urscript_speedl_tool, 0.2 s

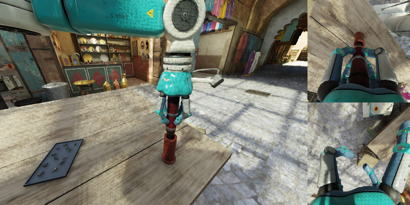R 332 40 165, 0 100 0, -55 0 84, 34, tips 0 -24 111, 96 0 108, 0 23 111, -91 0 113. L 51 158 238, 0 100 0, 55 0 -83, 23, tips 0 18 123, 18 0 123, 0 -18 123, -19 0 123. Base. Head 7 25. Camera 318, 0 42 91, 100 0 0

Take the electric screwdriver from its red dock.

speedl(in_tool([0.000, 0.000, 0.000, 0.00, 0.00, 0.00]), a=5) # right
rq_move(187) # right
set_thumb([0.000, 0.000, 0.000]) # right
set_index([0.000, 0.000, 0.000]) # right
set_middle([0.000, 0.000, 0.000]) # right
set_ring([0.000, 0.000, 0.000]) # right
speedl(in_tool([0.003, -0.002, -0.167, 0.00, 0.00, 0.00]), a=5) # left
rq_move(239) # left
set_thumb([0.000, 0.000, 0.000]) # left
set_index([0.000, 0.000, 0.000]) # left
set_middle([0.000, 0.000, 0.000]) # left
set_ring([0.000, 0.000, 0.000]) # left
set_base([0.000, 0.000, 0.00])
set_head([0.00, 0.00])
